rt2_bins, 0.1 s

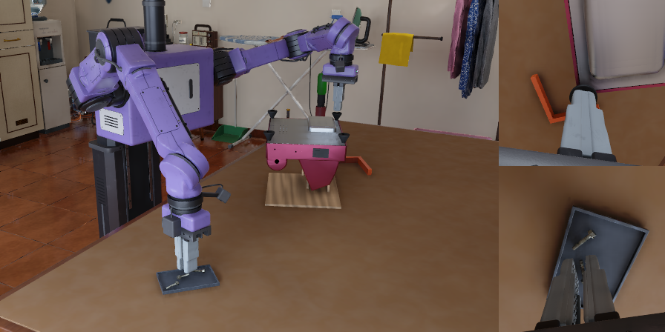R 587 -391 31, 0 0 -100, 100 -5 0, 11. L 489 316 225, -1 0 -100, -95 -33 0, 0. Base. Camera 1325 -1069 587, -61 72 -33, 76 65 1

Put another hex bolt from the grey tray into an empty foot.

0 128 127 125 128 128 128 226 128 128 130 128 128 140 254 128 128 128
